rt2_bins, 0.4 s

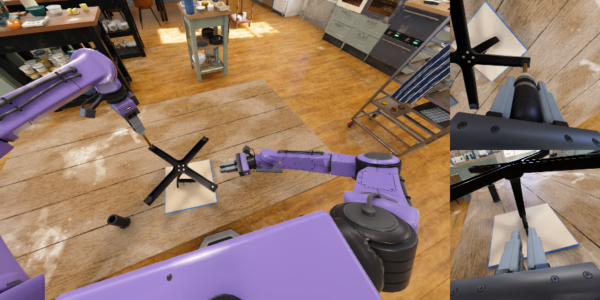R 429 -93 127, 17 94 -28, 98 -18 0, 13. L 574 191 346, 0 0 -100, 82 57 0, 34. Base. Camera 119 -19 753, 54 -15 -83, -27 -96 0

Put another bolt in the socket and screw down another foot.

0 128 128 128 128 128 128 220 128 128 127 128 128 128 255 128 128 128
